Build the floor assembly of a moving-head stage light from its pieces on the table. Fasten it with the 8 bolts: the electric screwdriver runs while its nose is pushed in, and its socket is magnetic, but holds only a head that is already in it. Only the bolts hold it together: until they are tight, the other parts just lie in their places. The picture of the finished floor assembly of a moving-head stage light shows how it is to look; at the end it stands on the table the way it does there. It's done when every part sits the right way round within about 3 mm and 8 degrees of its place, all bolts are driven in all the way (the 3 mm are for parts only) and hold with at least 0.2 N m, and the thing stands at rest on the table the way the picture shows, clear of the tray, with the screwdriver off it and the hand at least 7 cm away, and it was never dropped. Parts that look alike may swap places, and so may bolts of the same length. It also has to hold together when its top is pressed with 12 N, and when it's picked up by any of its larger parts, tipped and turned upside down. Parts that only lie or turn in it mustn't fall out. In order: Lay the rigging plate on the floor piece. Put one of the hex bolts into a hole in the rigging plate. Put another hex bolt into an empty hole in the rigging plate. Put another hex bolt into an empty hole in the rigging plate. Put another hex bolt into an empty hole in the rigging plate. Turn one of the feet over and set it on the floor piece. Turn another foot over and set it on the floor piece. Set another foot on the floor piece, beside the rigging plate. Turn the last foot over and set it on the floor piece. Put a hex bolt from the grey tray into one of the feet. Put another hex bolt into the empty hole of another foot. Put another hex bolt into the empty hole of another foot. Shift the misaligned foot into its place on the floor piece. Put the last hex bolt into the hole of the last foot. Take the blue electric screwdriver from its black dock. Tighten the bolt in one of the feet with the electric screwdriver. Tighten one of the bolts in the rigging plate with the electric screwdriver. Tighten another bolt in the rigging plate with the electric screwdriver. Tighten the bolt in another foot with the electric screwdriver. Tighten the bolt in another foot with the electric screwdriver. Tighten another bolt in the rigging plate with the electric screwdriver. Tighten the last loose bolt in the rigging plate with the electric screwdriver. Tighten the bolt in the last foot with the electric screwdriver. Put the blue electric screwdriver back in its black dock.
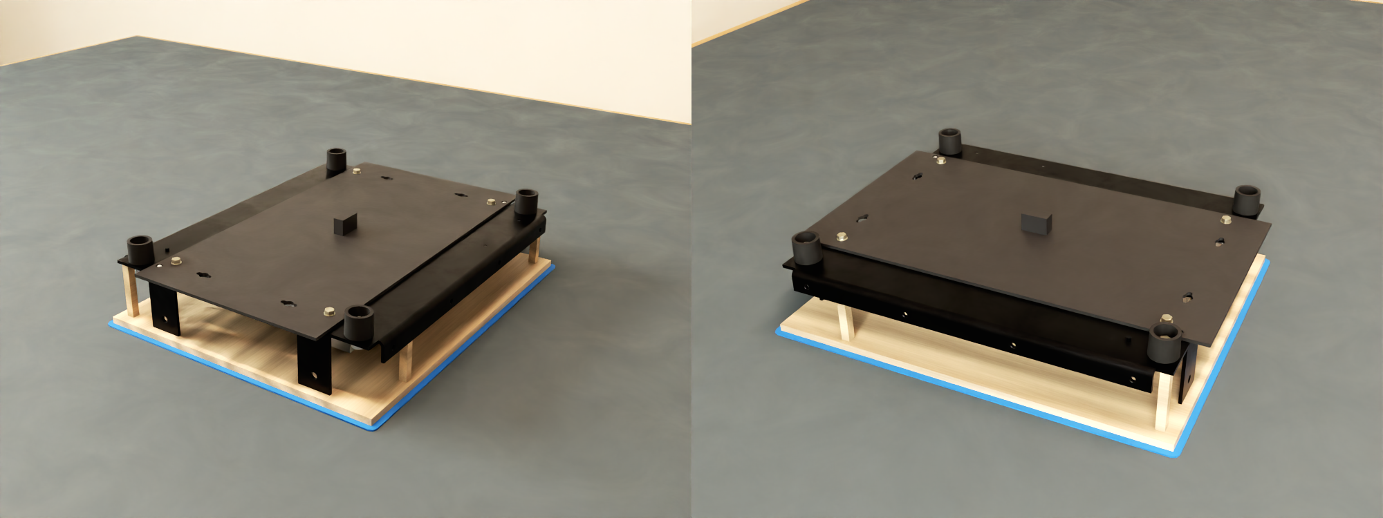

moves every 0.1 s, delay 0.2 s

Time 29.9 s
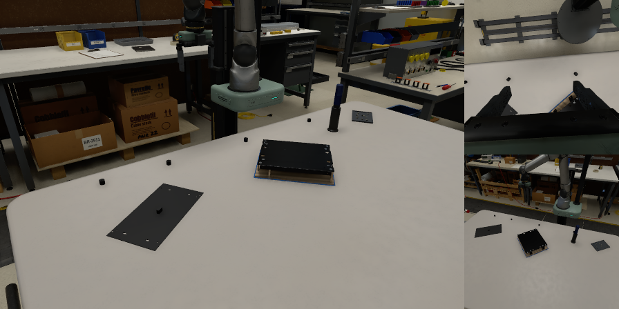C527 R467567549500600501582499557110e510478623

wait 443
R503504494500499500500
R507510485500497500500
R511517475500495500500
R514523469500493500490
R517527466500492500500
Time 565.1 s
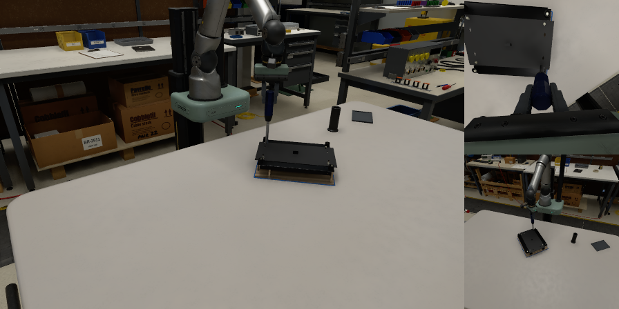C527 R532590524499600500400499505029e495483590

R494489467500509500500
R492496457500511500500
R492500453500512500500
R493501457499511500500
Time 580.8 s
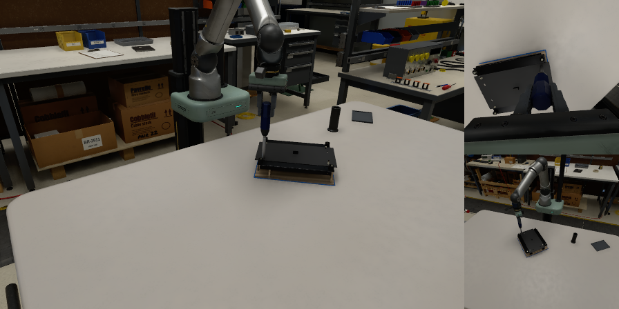C527 R526591493499600500405499530029e505493571

hold
hold
hold
hold
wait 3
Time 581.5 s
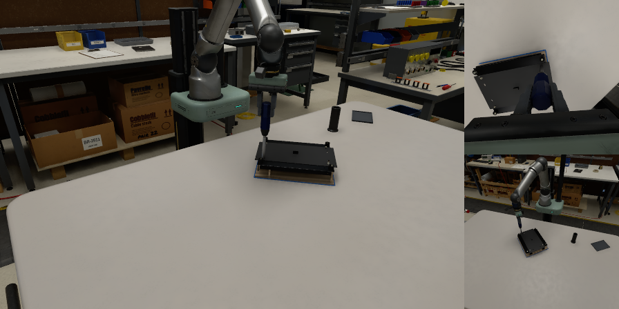C527 R526591493499600500405499530029e505493571

hold
hold
hold
hold
hold
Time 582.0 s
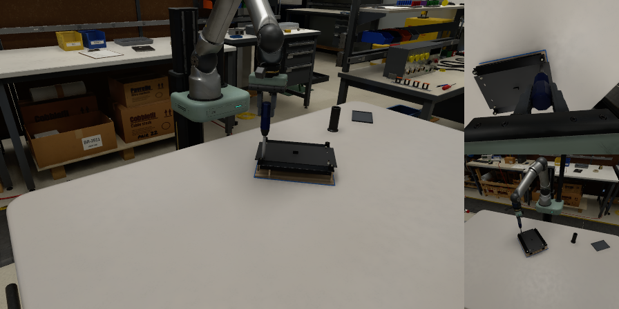C527 R526591493499600500405499530029e505493571

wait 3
R500505500
R500499501
R500492501
R500485500
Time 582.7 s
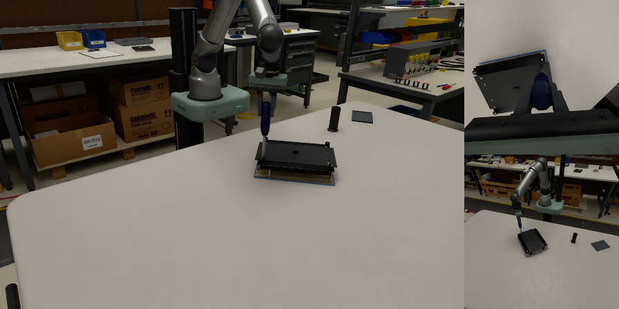C527 R526591493499600500405499530029e505493571

R499480497
R495486492
R492494488
R494498492
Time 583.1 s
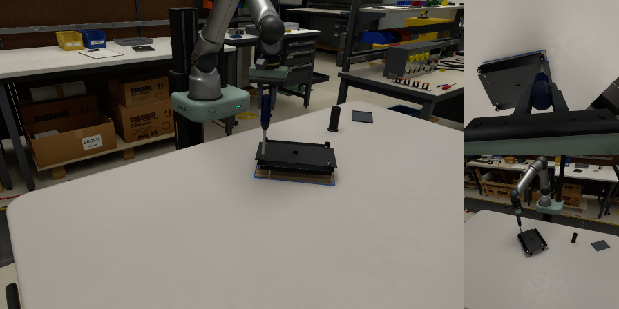C527 R525585492499600500405499530029e503491573

R498499497
hold
hold
hold
hold
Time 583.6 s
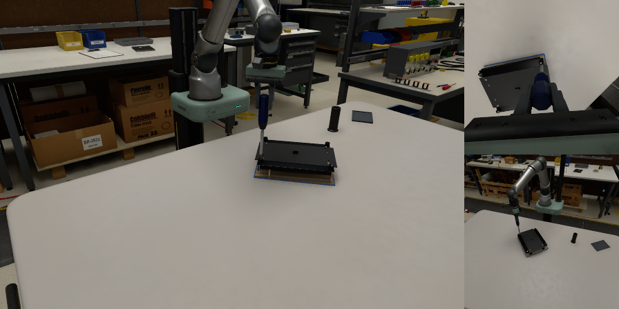C527 R523584489499600500405499530029e502492571

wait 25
R500502499
R500506496
R500508495
hold
hold
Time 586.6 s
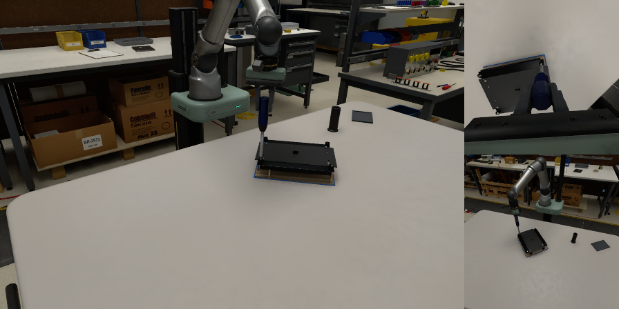C527 R523587488499600500405499530029e503493569

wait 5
R500500499
R499501499
hold
R500500500
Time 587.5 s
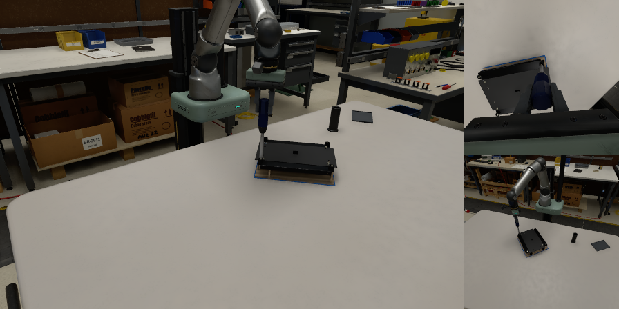C527 R523587488499600500405499530029e503494569

R500500499
hold
R499501500
R500502500
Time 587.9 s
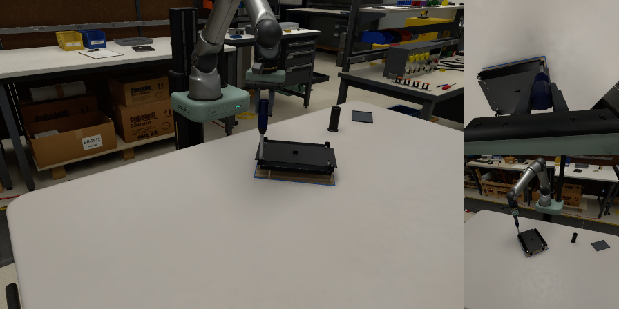C527 R523587487499600500405499530029e503494569

R500503500
R500504499
hold
hold
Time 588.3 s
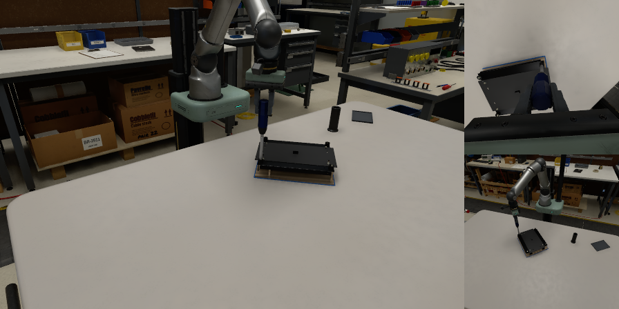C527 R523588487499600500405499530029e503494568

R500501500
R501499501
R500498501
hold
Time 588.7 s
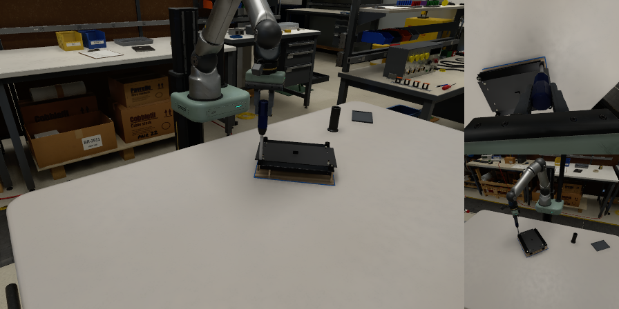C527 R523588487499600500405499530029e503494569

R499498499
hold
R500500499
hold
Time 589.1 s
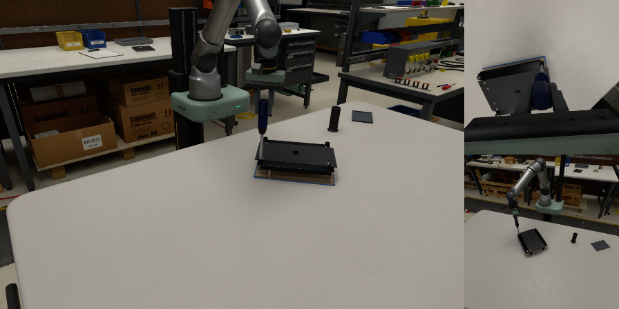C527 R523587487499600500405499530029e503494569

hold
R499499499
hold
R500500500
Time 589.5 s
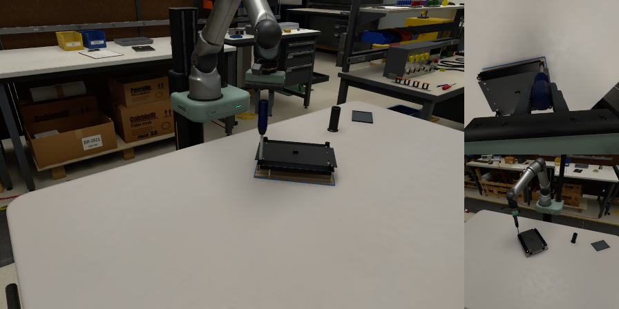C527 R523588487499600500405499530029e503494568

hold
R501501501
hold
hold
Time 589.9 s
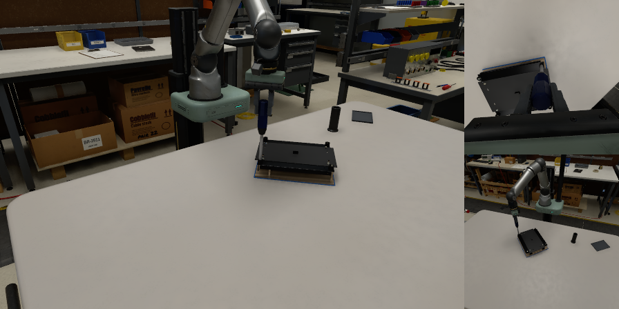C527 R523588487499600500405499530029e503494568

hold
hold
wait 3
R500499500
R500498500
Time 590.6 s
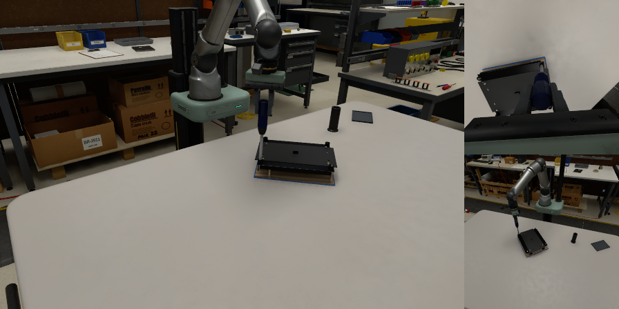C527 R523588487499600500405499530029e503494568

hold
hold
hold
hold
hold
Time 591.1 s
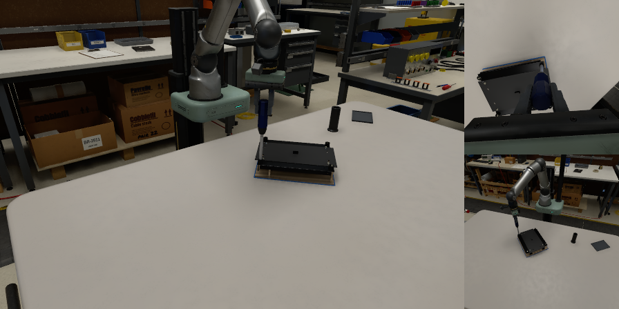C527 R523587487499600500405499530029e503494568

hold
hold
hold
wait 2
R500500501
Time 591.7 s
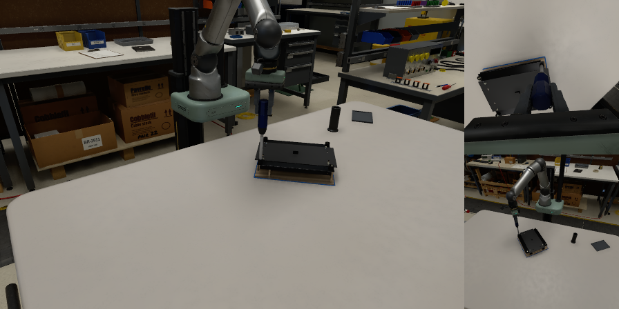C527 R523587487499600500405499530029e503494568

R500501501
hold
hold
R500499500
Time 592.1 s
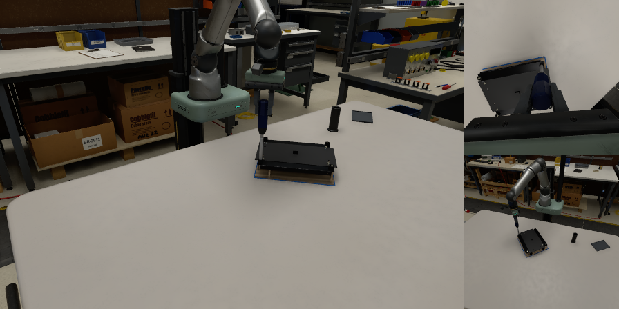C527 R523588487499600500405499530029e503494568

hold
R499500500
hold
hold
hold
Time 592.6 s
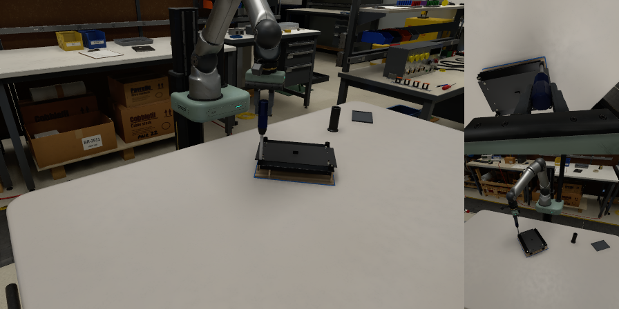C527 R523588487499600500405499530029e503494568

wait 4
R500500500
R500502500
R500504500
R500505500
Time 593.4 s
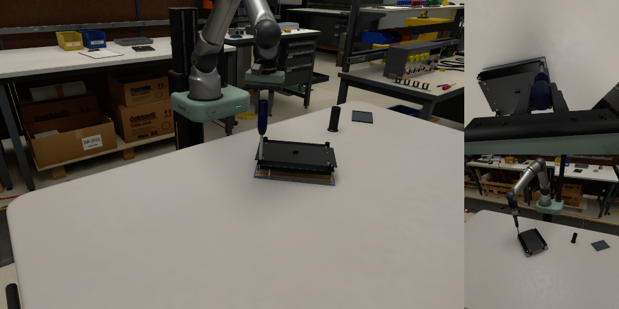C527 R523588487499600500405499530029e503494568

hold
R500504500
R500505500
hold
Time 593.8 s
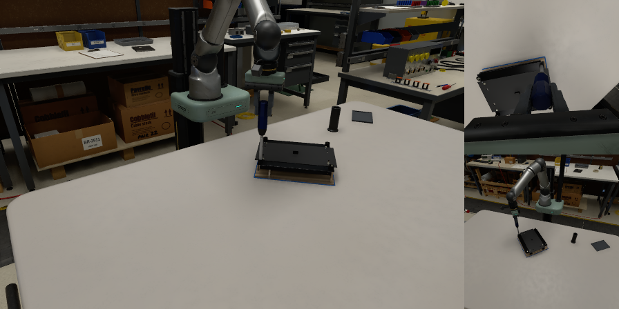C527 R523588487499600500405499530029e503494568

R500505501
hold
hold
hold
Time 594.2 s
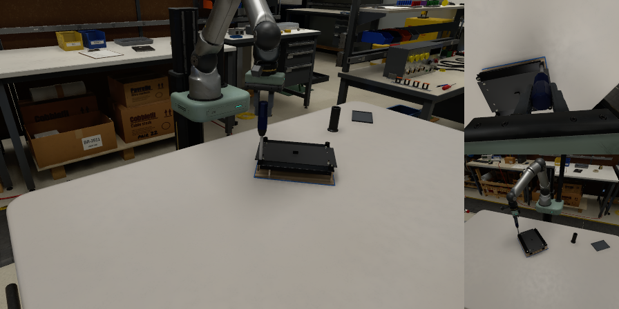C527 R523589487499600500405500530029e503494568

R500505500
hold
hold
hold
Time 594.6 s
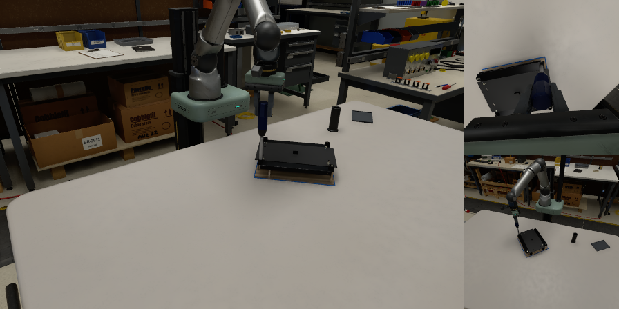C527 R523589487499600500405500530029e503494568

R500505500
hold
R500505500
hold
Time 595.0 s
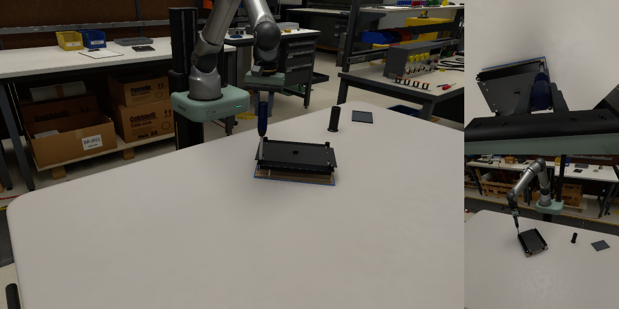C527 R523589487499600500405500530029e503494568

hold
hold
hold
hold
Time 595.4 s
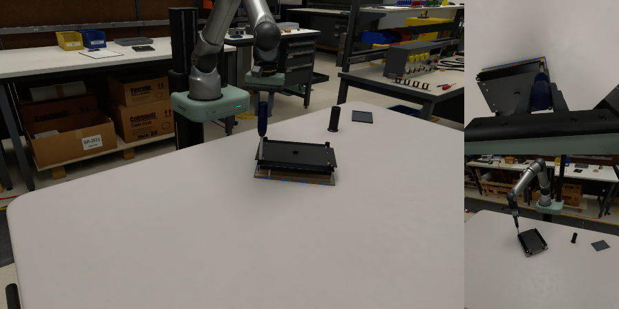C527 R523589487499600500405500530029e503494568

hold
hold
hold
hold
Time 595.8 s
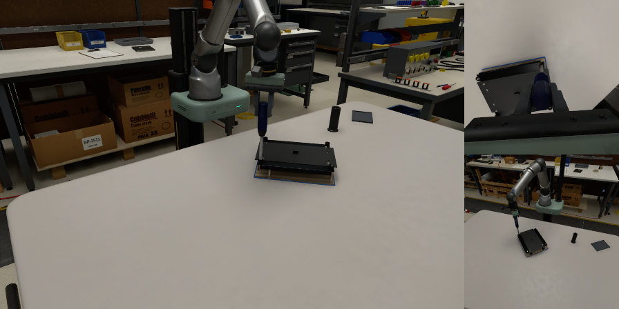C527 R523589487499600500405500530029e503494568

hold
hold
hold
R500505500
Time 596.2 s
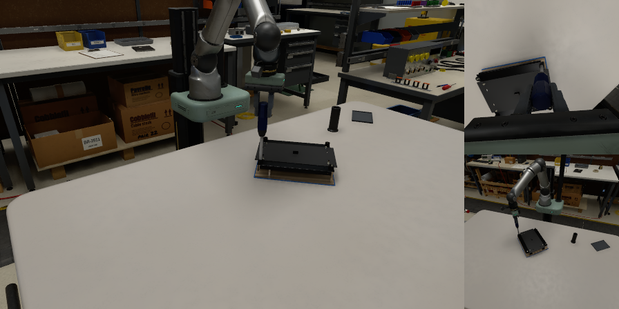C527 R523589487499600500405500530029e503494568

hold
hold
hold
hold
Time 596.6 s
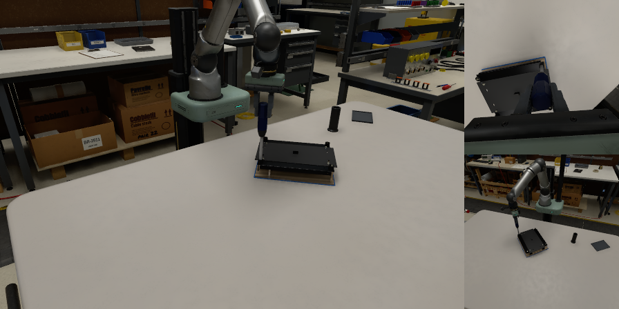C527 R523590487499600500405500530029e503494568

hold
hold
hold
R500505500
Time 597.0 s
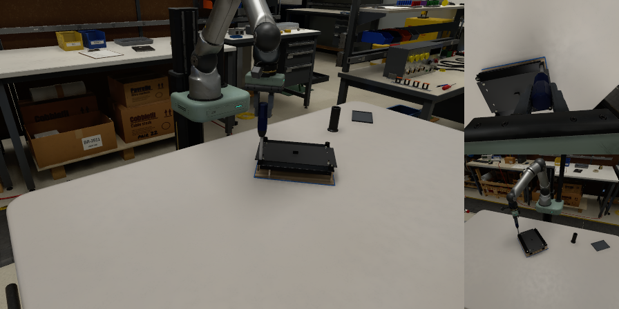C527 R523590487499600500405500530029e503494568

hold
hold
hold
hold
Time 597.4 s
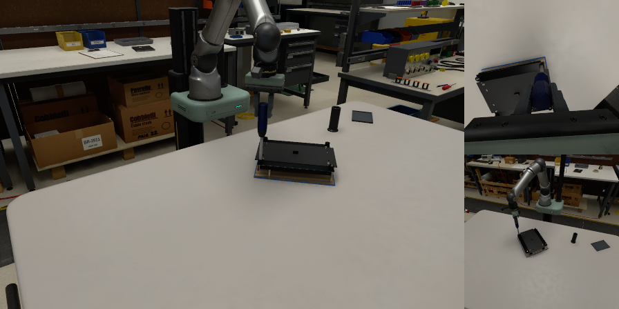C527 R523590487500600500405500530029e503494568

hold
hold
hold
hold
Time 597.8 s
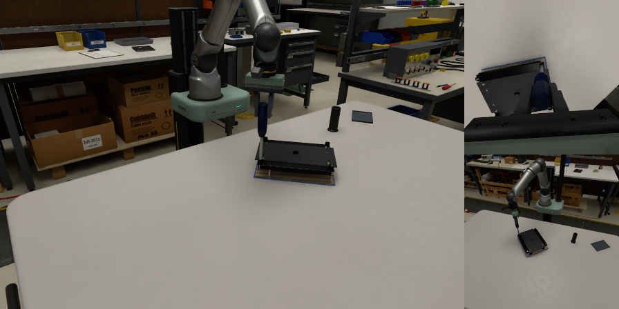C527 R523590487500600500405500530029e503494568

hold
hold
R500505500
hold
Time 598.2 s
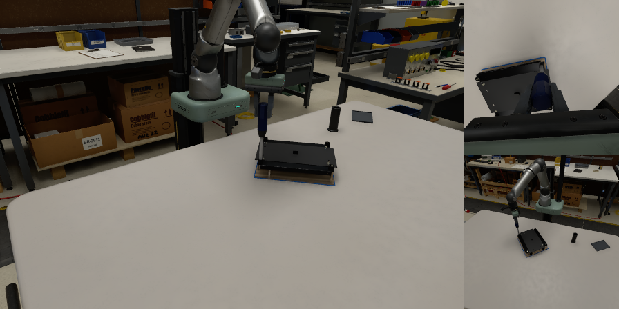C527 R523590487500600500405500530029e503494568

hold
hold
hold
hold
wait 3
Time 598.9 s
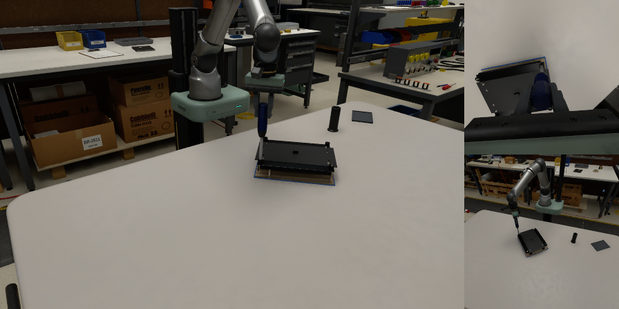C527 R523590487500600500405500530029e503494567

hold
hold
hold
hold
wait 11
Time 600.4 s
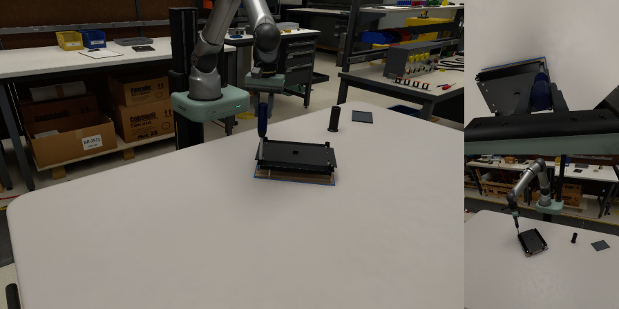C527 R523590487500600500405500530029e503494567

hold
hold
hold
hold
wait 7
